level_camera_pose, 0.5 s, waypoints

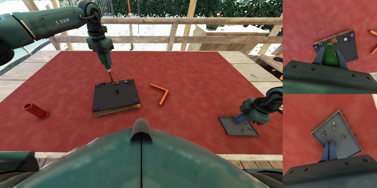R 504 465 212, 0 100 0, -43 0 -90, 2. L -191 283 463, 1 100 1, 94 -1 -34, 35. Base. Head 0 50. Camera 480, 0 77 64, 100 0 0
R626616303500600500457500410002 L452571366501600501594499466035 B500500500 E500500

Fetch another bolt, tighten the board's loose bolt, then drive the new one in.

R626616303500600500457500410000 L452569366501600501595499468001
